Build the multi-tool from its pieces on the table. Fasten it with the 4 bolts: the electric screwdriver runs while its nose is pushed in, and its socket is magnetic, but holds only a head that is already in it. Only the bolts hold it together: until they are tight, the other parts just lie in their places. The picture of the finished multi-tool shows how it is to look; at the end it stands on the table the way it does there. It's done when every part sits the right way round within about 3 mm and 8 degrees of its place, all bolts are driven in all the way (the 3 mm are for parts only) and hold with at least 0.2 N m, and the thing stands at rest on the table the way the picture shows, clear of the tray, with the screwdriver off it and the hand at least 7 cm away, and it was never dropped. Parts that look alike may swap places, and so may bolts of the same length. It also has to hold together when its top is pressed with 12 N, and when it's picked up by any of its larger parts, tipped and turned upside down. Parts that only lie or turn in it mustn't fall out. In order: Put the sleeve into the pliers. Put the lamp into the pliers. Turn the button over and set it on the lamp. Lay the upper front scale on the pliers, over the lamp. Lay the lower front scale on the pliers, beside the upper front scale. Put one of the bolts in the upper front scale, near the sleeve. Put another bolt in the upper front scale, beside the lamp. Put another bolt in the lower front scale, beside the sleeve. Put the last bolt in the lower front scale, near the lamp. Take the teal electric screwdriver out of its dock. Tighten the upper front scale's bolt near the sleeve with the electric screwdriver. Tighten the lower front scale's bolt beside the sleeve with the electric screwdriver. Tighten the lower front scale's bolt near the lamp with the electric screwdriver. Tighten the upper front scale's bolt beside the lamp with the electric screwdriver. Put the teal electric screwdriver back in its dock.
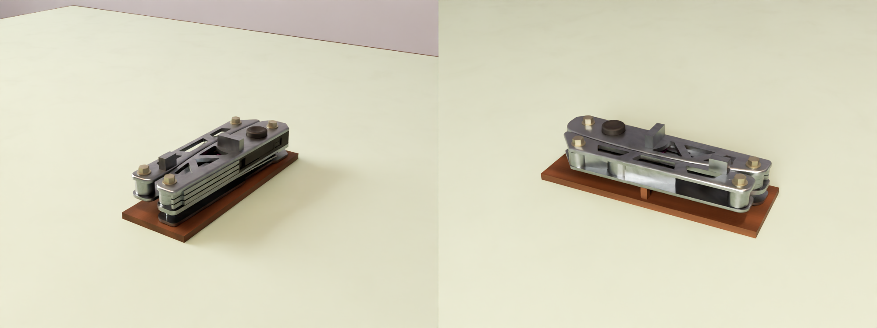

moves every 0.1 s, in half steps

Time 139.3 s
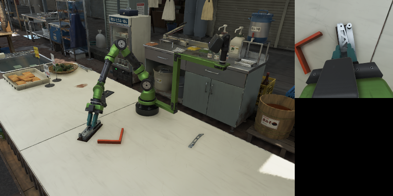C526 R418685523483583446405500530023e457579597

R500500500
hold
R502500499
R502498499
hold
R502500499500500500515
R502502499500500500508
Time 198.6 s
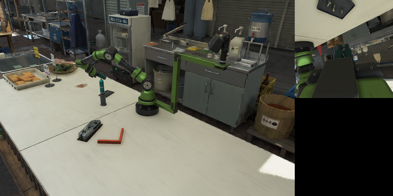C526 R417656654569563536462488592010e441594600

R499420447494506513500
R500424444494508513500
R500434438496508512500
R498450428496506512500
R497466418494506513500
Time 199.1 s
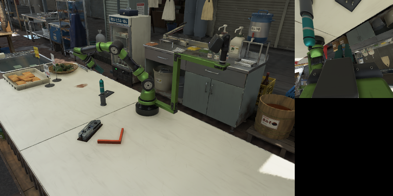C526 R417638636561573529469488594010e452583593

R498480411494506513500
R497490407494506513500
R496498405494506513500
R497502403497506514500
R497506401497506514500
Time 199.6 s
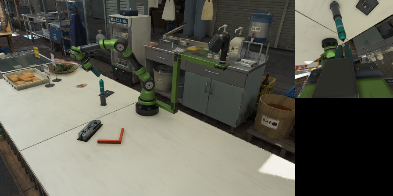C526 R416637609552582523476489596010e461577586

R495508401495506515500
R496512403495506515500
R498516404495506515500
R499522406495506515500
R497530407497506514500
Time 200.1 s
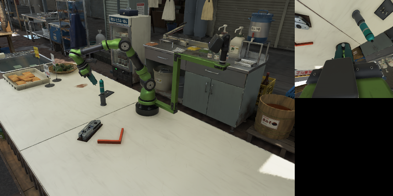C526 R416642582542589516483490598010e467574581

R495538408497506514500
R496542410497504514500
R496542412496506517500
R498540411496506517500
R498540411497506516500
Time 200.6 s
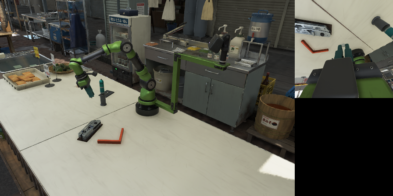C526 R415653557529595512489491599010e469575574

R498538409497506516500
R498538409497506514500
R498538409497504514500
R498538411497504516500
R498538411497506516500
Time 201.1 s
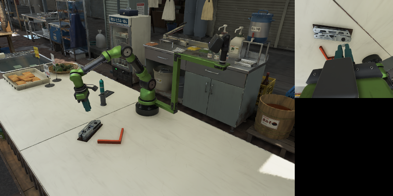C526 R415664531516598509496492600010e468579564

R496540412497506516500
R493542415497506516500
R494542421499504513500
R497542429498504511500
R498538445500504511500
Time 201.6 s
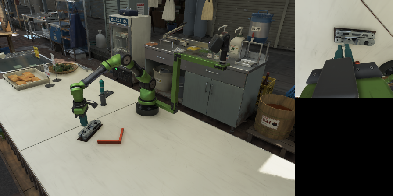C526 R414675509504600507502493600010e467587552

R499532464
R501524480499500503500
R502516493499500503500
hold
R499502503
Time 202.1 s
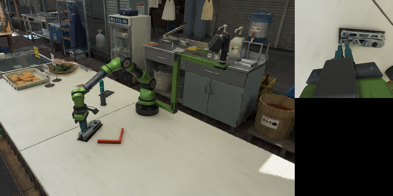C526 R414680506501600507502493600010e467591548

hold
hold
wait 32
R499504498
R501508497
R501510497
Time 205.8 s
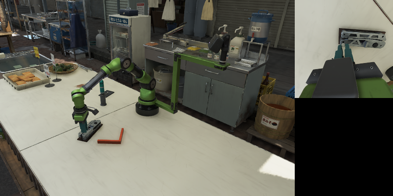C526 R414681505502600507503493600010e467591547

R500510500
R498510501
R498508501
R500506500
R501504502
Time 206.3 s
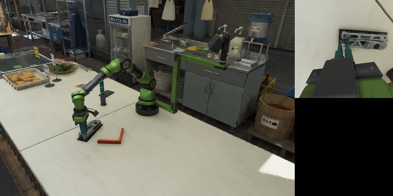C526 R414684505502600507502493600010e466592547

R499504503
R496502501
R496500500
hold
R498500501
R500502500
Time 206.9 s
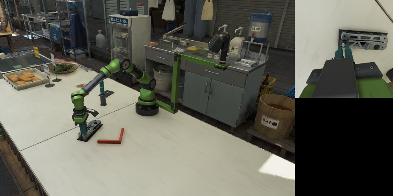C526 R414684506502600507502493600010e466592547

R500504500499500503500
R502504499500500504500
R500502500
R498502501501500504500
R498504501501500508500
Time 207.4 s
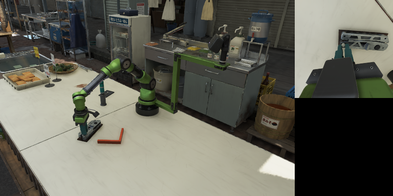C526 R414685506499600507503493600010e467592547

R498504501500500511500
R498506501499500515500
R498506501501500519500
R500508500503500518500
R500508500501500515500
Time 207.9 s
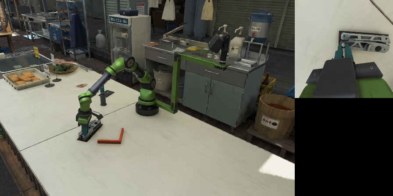C526 R414686506485599508504493600010e473589545

R500504500499498509500
hold
hold
hold
hold
R500500500500500500515
R500500500500500500508
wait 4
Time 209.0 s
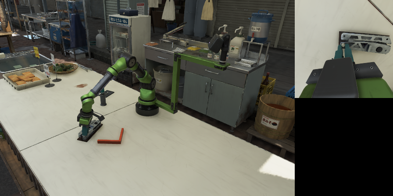C526 R414686506482598507503493600010e474588545

hold
hold
hold
hold
hold
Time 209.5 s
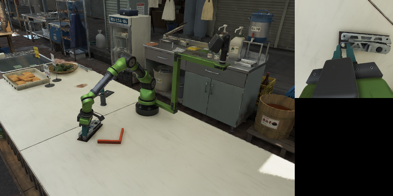C526 R414686506482598507503493600018e474588545

hold
hold
hold
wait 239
R500494500
R500486500
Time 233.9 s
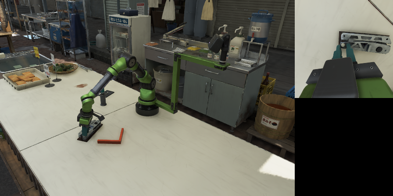C526 R414686506482598507503493600018e474588545

R501476502
R500468506502500499509
R499458515501500497500
R499450526500500494500
R500448545498498490500
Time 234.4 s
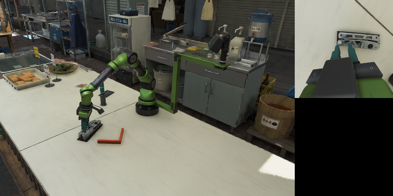C526 R414676509484598507503493600027e476583550

R501448559499498487500
R502450572499498485500
R501452581501496485500
R500452585500496483500
R502450585500496483500
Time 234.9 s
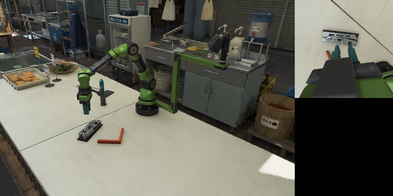C526 R414662530497600506499494600027e477575565

R501450583500496483500
R498452580500496483500
R498448580500498483500
R501446583502498482500
R500446584502496482500
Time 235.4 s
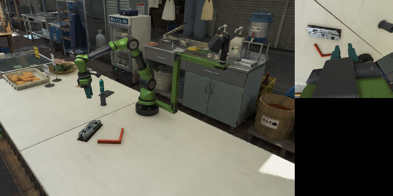C526 R415647552513599506495495600027e477571576

R498448584500496483500
R498456584500496483500
R498466584502496482500
R498476586502496482500
R498482591503496484500
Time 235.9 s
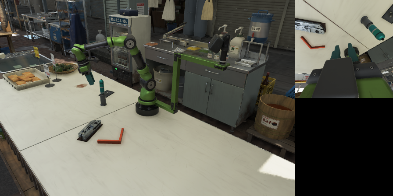C526 R414636576529596507490496599027e474571581

R498488597503496484500
R497494599500496483500
R494498596500496483500
R492500593503496484500
R497498593503496484500
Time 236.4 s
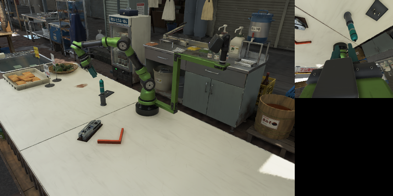C526 R412634603543590509486497599027e464575586

R500494596503496484500
R503496599503496484500
R504502601503496484500
R501502598503496484500
R497500595503496484500
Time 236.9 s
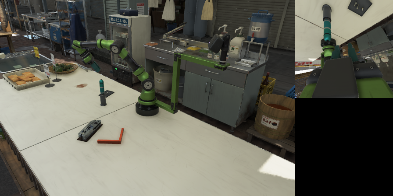C526 R413634631556582512483497598027e452582594

R497504593503496484500
R497512589502496482500
R499526577502494482500
R502542561503494484500
R503562542503496484500
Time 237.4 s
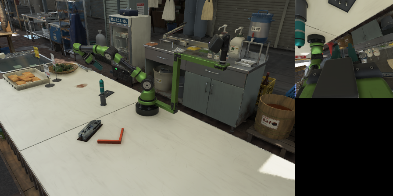C526 R412639653568571516478498598027e440596605

R503578525503496484500
R503588518503496484500
R501590519503496486500
R501594519503496486500
R502594516503496484500
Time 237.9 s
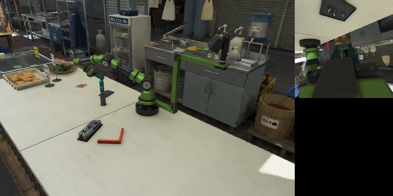C526 R413663659578560520475499597027e433610609

R500588511503496486500
R499580509504496488500
R501566508502498493500
R501550508500498496500
R500530504501498497500
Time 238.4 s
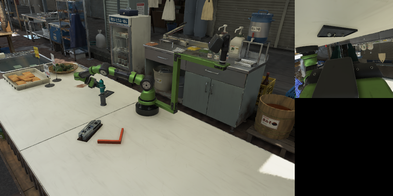C526 R413684662583551523473500596027e428626612

R498516501
hold
R500502500
hold
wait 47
R500502500500500500488
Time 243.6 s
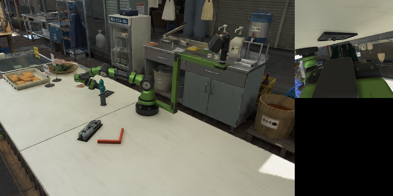C526 R413686662583550524472500596027e428628612

R505504502
R510506503500498500500e499496492
R519510504
R524514506500496500500
R522516507
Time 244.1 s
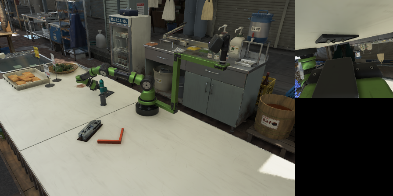C526 R417688663583550526471500596015e428625611

R516516503
R511514502e498500494
R510512503
R505508502
R503506501
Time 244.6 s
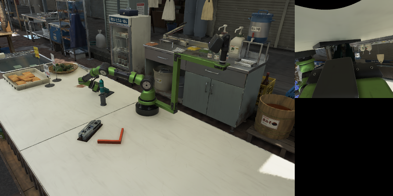C526 R420692664582550526470500595015e428625610

hold
R503502501
R501502502500500500484
R500500500
hold
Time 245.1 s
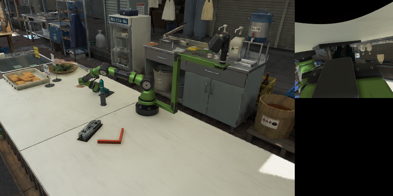C526 R420692664582550526470500595015e428625610

hold
hold
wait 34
R500496500
R500488500
R498478501
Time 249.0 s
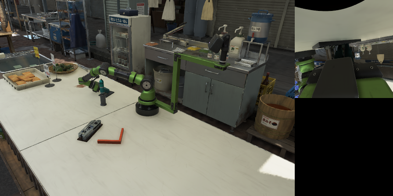C526 R420691664582550526470500595011e428624610

R498470501
R501460502
R501450502
R499444498
R497444493500498500500
